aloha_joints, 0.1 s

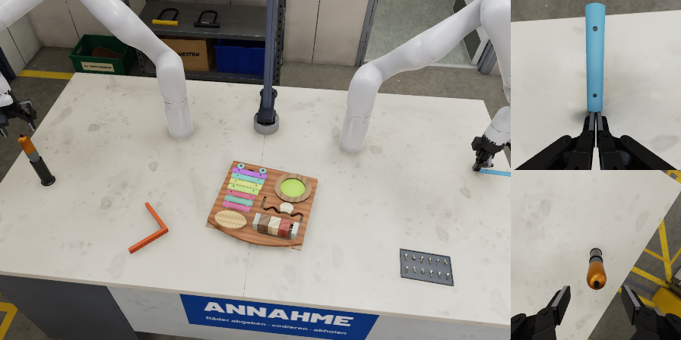R joints -72 33 -32 78 17 74 66, 360 -736 248, 0 0 -100, 45 -90 0, 70. L joints -70 42 13 106 -16 34 6, 147 768 29, 0 0 -100, 100 -6 0, 2. Camera 1191 88 1103, -65 -7 -75, -11 99 0
[-1.218, 0.725, 0.230, 1.858, -0.271, 0.592, 0.107, 0.02, -1.258, 0.573, -0.556, 1.359, 0.305, 1.294, 1.153, 0.82]

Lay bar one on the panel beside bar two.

[-1.221, 0.741, 0.233, 1.819, -0.269, 0.616, 0.105, 0.00, -1.258, 0.573, -0.556, 1.360, 0.305, 1.293, 1.153, 0.82]
